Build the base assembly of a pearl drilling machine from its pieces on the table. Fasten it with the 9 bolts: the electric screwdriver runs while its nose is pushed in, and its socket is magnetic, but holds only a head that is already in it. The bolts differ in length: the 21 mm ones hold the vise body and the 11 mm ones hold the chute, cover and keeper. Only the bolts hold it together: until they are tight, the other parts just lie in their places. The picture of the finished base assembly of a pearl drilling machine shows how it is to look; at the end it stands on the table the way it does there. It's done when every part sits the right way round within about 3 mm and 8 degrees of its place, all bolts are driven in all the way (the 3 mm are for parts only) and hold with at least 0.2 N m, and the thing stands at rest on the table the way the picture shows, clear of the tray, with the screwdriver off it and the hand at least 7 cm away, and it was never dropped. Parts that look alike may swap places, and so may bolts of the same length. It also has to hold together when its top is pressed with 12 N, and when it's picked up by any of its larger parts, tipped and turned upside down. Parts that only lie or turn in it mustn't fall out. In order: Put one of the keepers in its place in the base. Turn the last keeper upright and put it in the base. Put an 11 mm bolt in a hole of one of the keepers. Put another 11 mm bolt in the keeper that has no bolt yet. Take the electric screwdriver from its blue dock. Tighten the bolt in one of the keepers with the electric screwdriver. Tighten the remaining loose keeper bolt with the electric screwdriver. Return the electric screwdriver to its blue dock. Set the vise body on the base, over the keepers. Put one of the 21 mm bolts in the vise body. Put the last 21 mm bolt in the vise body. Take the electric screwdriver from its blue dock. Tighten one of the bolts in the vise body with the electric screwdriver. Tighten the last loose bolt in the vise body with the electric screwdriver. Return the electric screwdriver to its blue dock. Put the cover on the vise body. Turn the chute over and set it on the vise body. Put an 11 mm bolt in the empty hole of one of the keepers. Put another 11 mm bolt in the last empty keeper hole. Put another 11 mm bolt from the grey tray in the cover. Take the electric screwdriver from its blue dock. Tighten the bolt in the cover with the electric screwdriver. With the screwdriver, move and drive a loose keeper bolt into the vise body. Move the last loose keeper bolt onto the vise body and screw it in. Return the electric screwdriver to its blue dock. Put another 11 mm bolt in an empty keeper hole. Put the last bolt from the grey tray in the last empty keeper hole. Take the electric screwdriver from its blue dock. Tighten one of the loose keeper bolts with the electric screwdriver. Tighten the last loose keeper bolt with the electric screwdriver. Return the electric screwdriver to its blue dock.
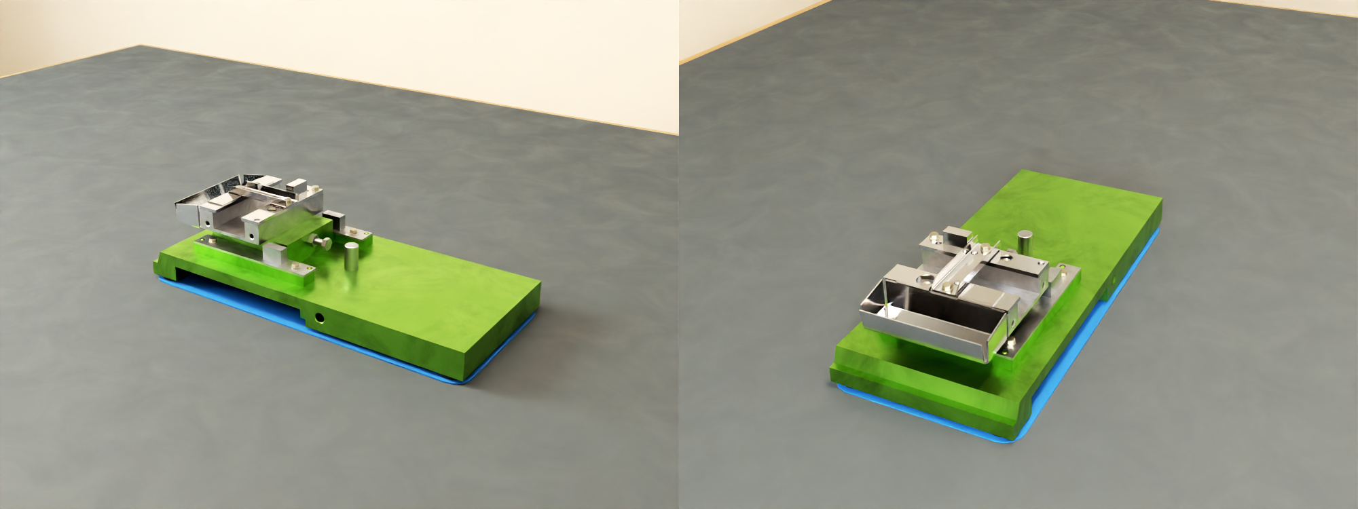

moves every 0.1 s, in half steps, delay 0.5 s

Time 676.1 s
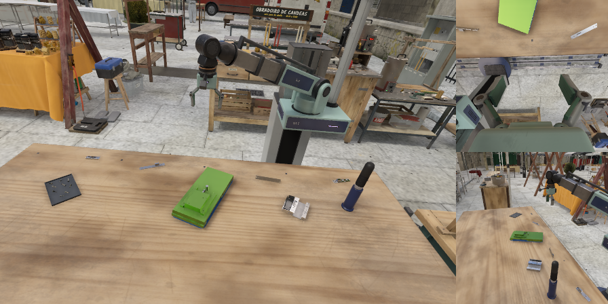C535 R486596468501600500400501503096e506548480

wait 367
R500498500
R500488500
R500470500
R500452500
R500436500e500434500
R500424500e500422500
R500416500e502410500
R500416500e502410500
R500422500e502412502
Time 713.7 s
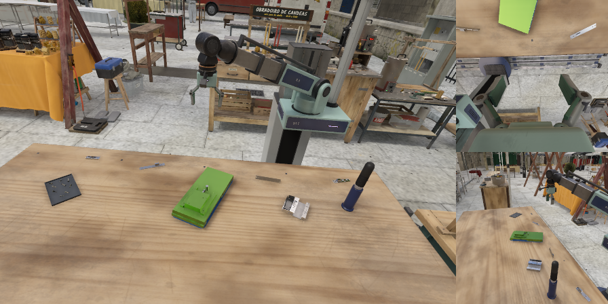C535 R486594468501600499400501503096e506547480

R500430500e502420502
R500444500e502432502
R500460500e502450502
Re502468502
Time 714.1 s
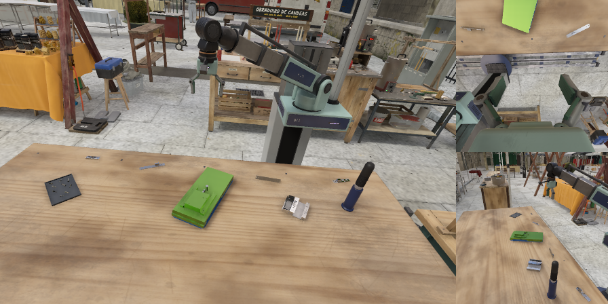C535 R486581468500600499400500503096e506536480

hold
hold
hold
hold
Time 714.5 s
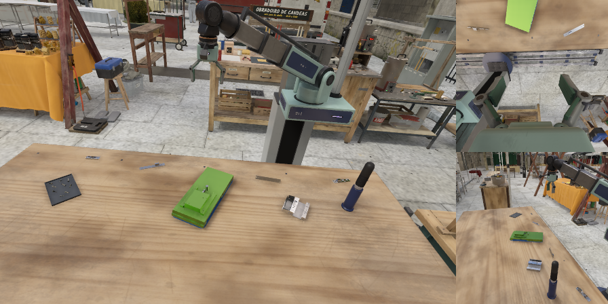C535 R486570468501600499400501503096e505524480

hold
hold
hold
hold
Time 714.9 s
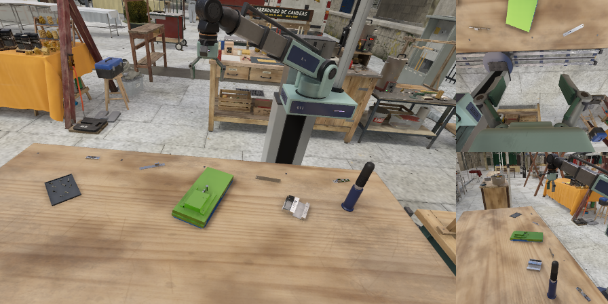C535 R486569468501600500400501503096e506521480

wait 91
R498502500
R492512498
R484526497500498500500
R470548494500496500500
R458568492500494500460
R445590489500490500460
R433608486500486500460
R427620486500484500460
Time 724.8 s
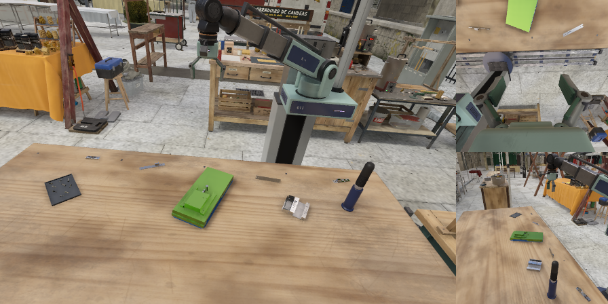C535 R486569468501600500400501503096e505521480

R423626487500482500460
R423628487500480500477
R421630485500478502500
R419630483500478502500
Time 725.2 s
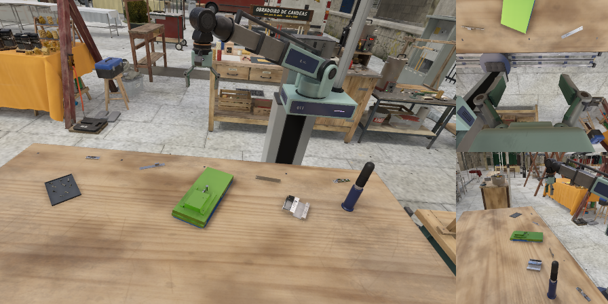C535 R479580466501600500400501499086e498533478

R419628481500478502500
R419626483500478500500
R421626485500478500500
R419628485500480500500
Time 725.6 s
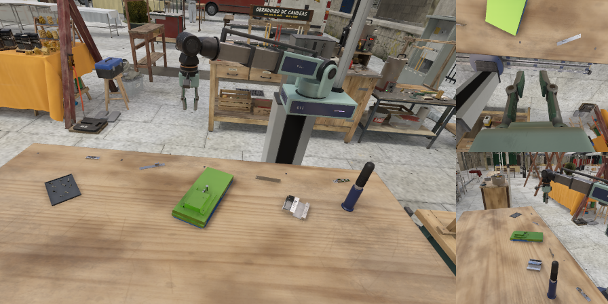C535 R468598464501600500400501491031e489546476

R419630485500480502500
R423622483500484502500
R431612486500486502500
R443594487500490500500
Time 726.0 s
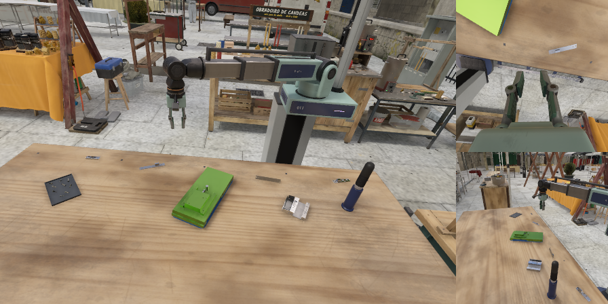C535 R455618462501600500402501479031e477563473

R452578491500492500500
R464560492498494500500
R472544494
R484526497
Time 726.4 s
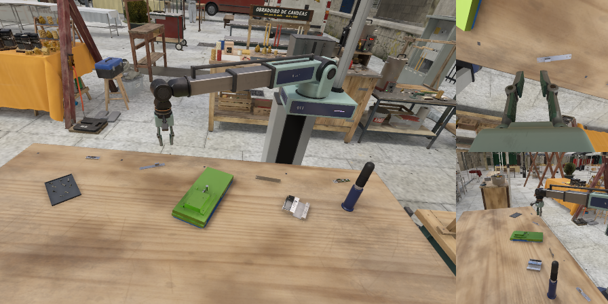C535 R442639460501600500405501468031e464581471

R492514500500498502500
hold
hold
hold
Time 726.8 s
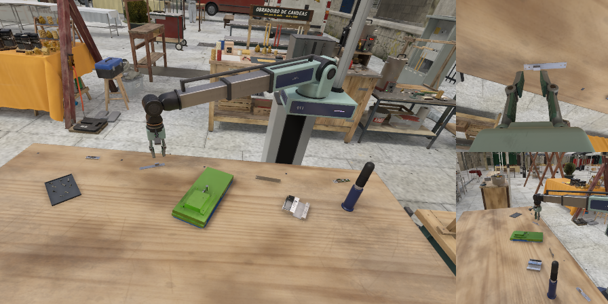C535 R434652458501600500407501463031e456593469

hold
hold
hold
hold
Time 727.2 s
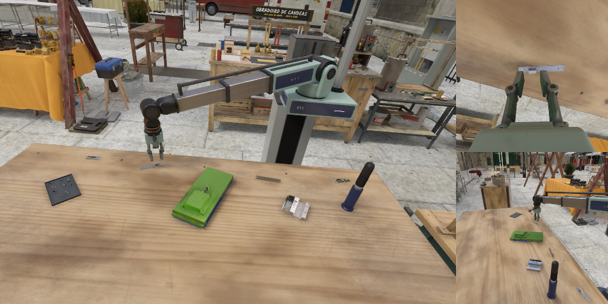C535 R432656457501600499408500462031e454596468

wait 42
R498504502
R496512508
R493526514
R491540517500498500500
R491548517
R493546512
R498536506
R500522502
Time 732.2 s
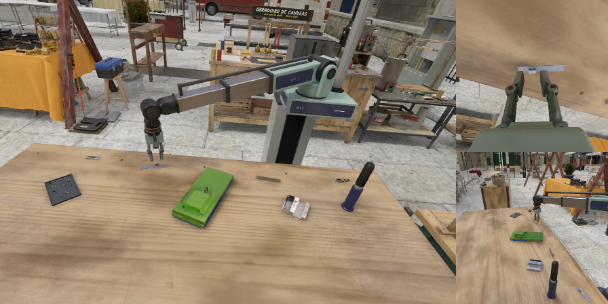C535 R432656458500600500408500462031e454597469

hold
hold
R500500500500500500469
hold
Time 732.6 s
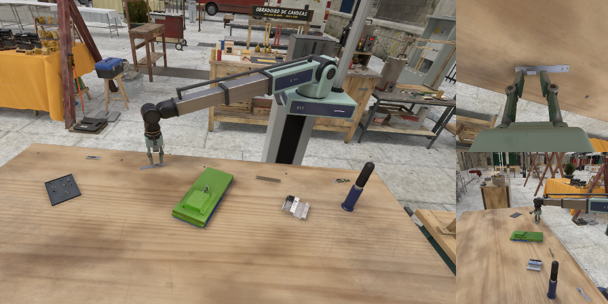C535 R430663460500600500408500461031e452603471

hold
hold
hold
hold
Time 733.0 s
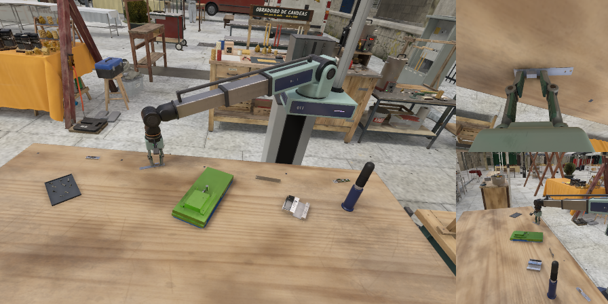C535 R430666461500600500408500461031e452605471

hold
hold
hold
hold
hold
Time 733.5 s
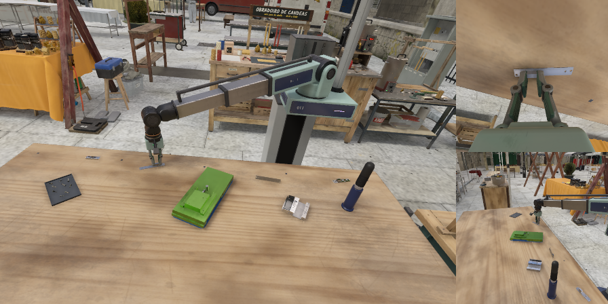C535 R430666461500600500408500461017e452605471

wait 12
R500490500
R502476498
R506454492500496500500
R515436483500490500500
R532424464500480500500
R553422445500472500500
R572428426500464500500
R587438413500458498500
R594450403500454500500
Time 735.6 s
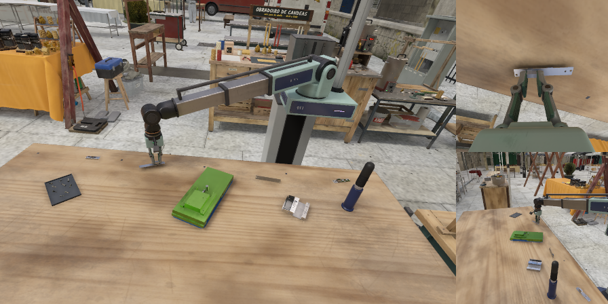C535 R431661460500600499408500460017e453602471

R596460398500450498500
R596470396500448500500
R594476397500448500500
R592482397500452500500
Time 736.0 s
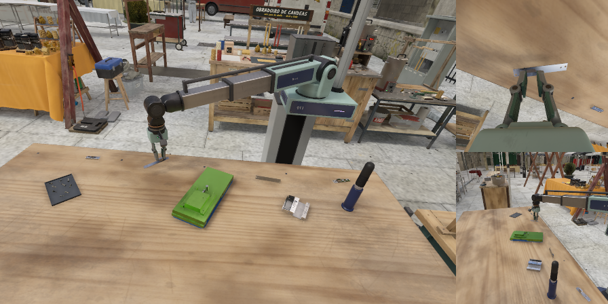C535 R439650451500600500415500447019e459592465

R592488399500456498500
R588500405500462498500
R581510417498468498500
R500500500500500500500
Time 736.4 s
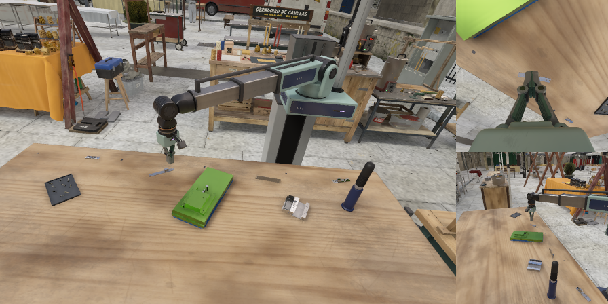C535 R454643435501600500433501426000e473585451

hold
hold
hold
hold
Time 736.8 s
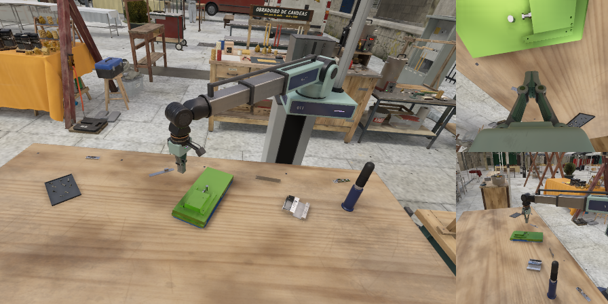C535 R468641420501600501453501412000e485583437

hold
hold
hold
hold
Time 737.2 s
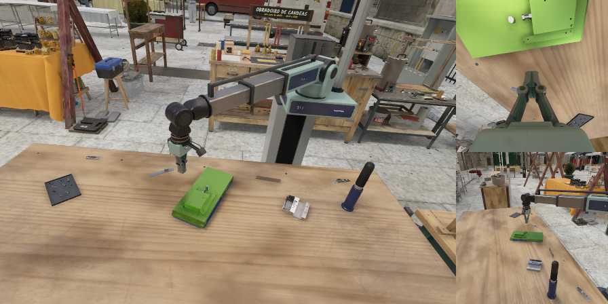C535 R467641421501600501451501413000e486583436

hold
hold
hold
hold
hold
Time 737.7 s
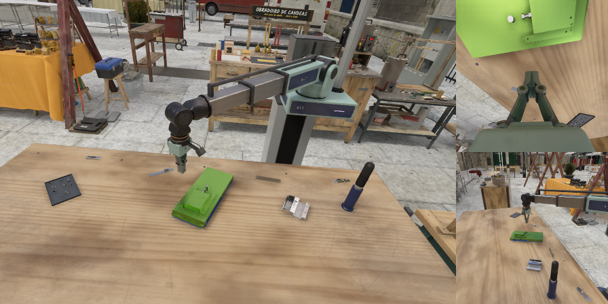C535 R466641421501600501451501413000e485583437

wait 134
R500492500
R500480500500500500531
R493470510500504500500
R483464523500510500500
R463486546500522500500
R446516565500536500500
R433550578500546500500
R427570586500554500500
R431576582500552500500
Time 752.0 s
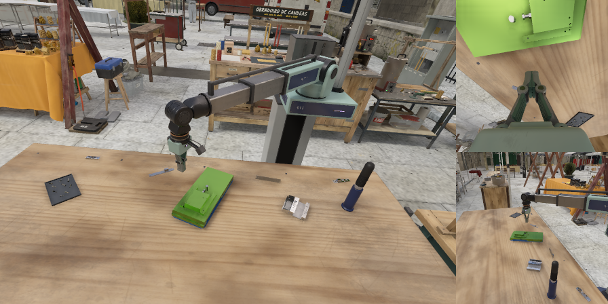C535 R466639422501600501450501413001e485581437

R437572576500548500500
R446560567500538500500
R457548558500530502500
R465534544500520502500
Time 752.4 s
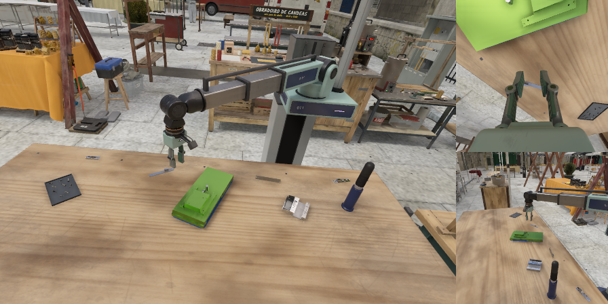C535 R459639430501600500437501422031e479582445

R476524533500514502500
R485514519
hold
hold
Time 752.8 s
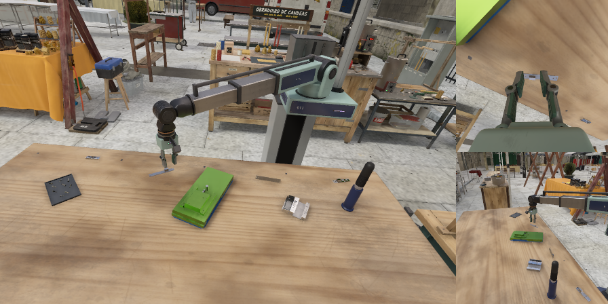C535 R449651443501600500419501442031e470592455

hold
hold
hold
hold
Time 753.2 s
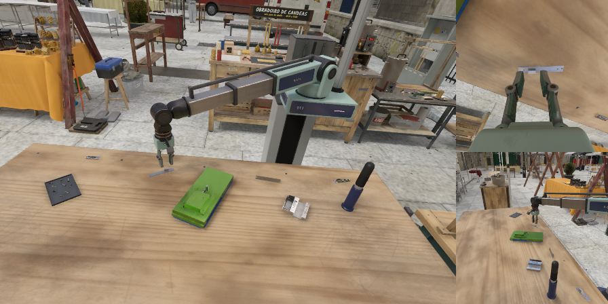C535 R445656449501600500413500450031e466596461

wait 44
R498506504
R495516510
R493530514
R491544515
R491548514
R496546508
R498532504
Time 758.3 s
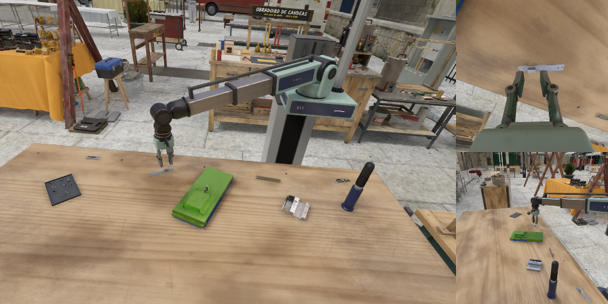C535 R444656449500600500413500450031e466596461

hold
hold
hold
R500500500500500500469
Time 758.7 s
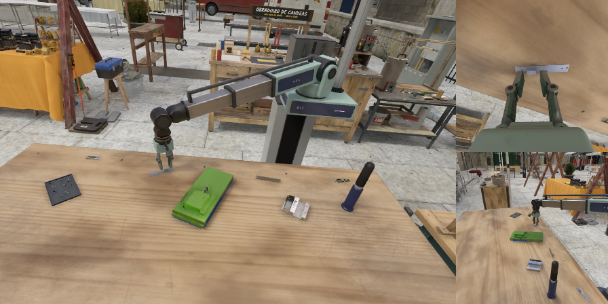C535 R443663452500600500413500450031e464601463

hold
hold
hold
hold
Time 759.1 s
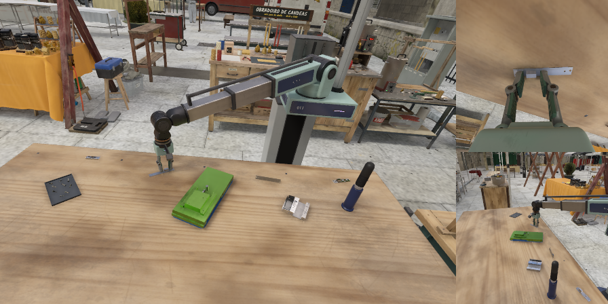C535 R443666452500600500413500450031e464605464

hold
hold
hold
hold
hold
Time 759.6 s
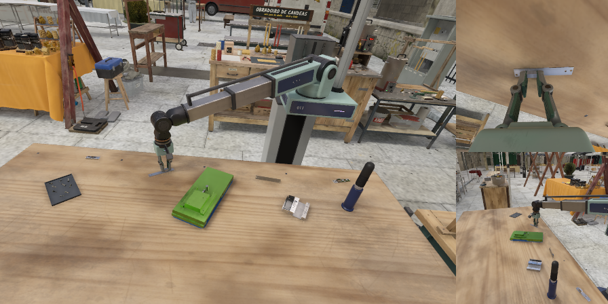C535 R443666452500600500413500450017e464605464

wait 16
R500492500
R502478498
R504458496500496500500
R511438491500490500500
R524422471500482500500
R539416450500472500500
R556420429500464500500
R569430414500456500500
R580442405500452500500
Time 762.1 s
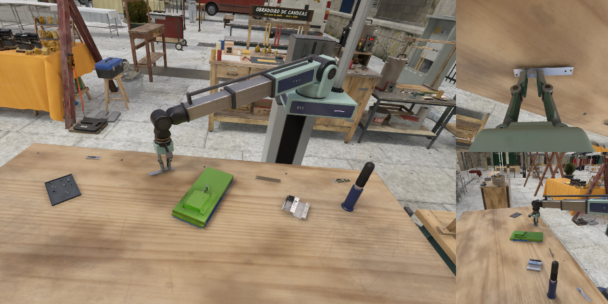C535 R443663452500600500413500450017e464602463

R588454399500450498500
R588468397500450498500
R586480397500452500500
R580492405500460500500
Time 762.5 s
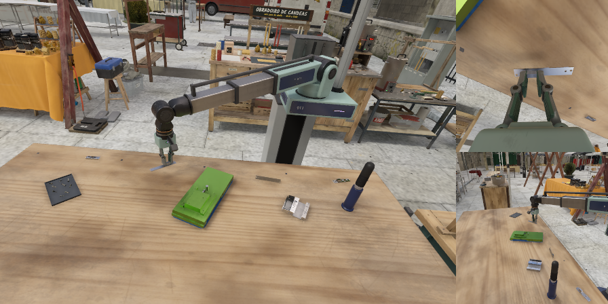C535 R448651445500600500421500439017e469591458

R573506414500466500500
R558520433500476500500
R541534452498482500500
R524538473
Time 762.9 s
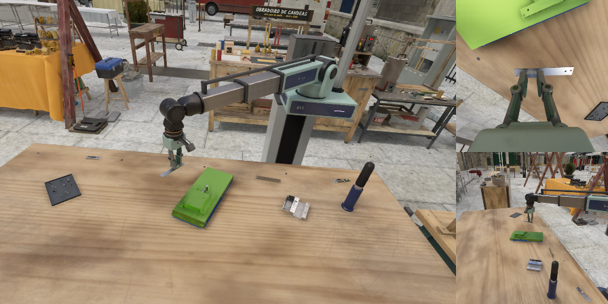C535 R461642430501600500440501420017e481584444

R513534487498494498500
R504524494
hold
R500506500500500500500
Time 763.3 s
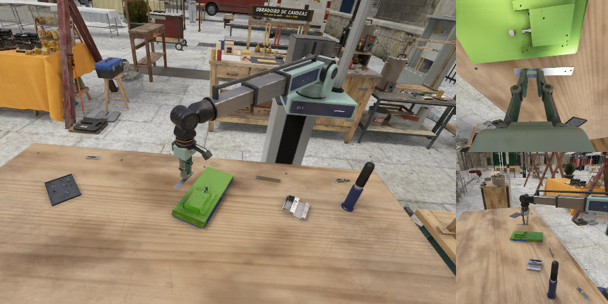C535 R473642416500600501457501410017e491584432

hold
hold
hold
hold
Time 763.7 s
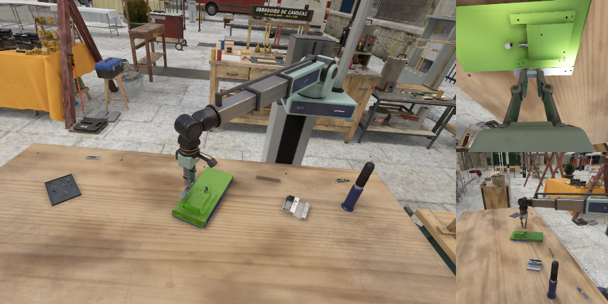C535 R476648412501600500461500408017e493589429

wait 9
R500504500
R500512500
R502524500
R504536498
R506540498500498502500
R506538498
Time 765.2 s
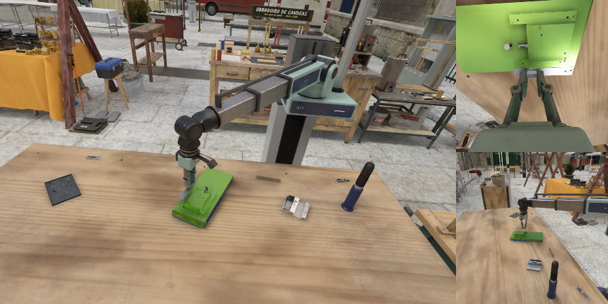C535 R476649412501600500461500408017e493590429

R504528500
R502516500500500500500
R500508500
R502508500
